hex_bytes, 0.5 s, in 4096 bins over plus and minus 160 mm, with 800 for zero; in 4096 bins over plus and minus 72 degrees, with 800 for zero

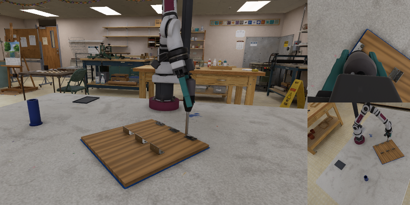R 124 154 603, 30 95 -12, -37 0 -93, 38. Camera 295, 0 26 97, 100 -2 0

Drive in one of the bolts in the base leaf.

7E180B839800800800A6F
